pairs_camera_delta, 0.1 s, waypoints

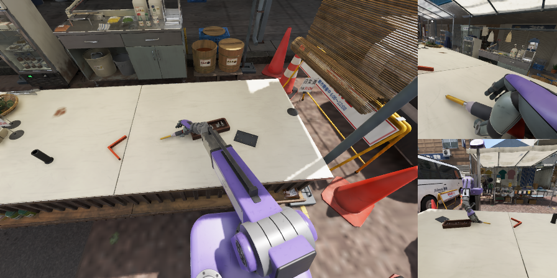R -195 -53 1072, -56 49 67, -41 -87 29, 54, tips 15 13 122, 21 82 123, 4 82 123, -12 83 120, -28 84 106. Base. Head -5 54. Camera 1653, 0 -59 -81

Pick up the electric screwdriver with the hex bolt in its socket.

position x=-4 y=+12 z=+26 rotation rx=+0.1 ry=+0.1 rz=-0.1 grip=+1 thumb thumb_x=+0 thumb_y=+0 thumb_z=+0 index index_x=+0 index_y=+0 index_z=+0 middle middle_x=+0 middle_y=+0 middle_z=+0 ring ring_x=+0 ring_y=+0 ring_z=+0 little little_x=+0 little_y=+1 little_z=+0 | base forward=+0 left=-1 turn_left=+0.0
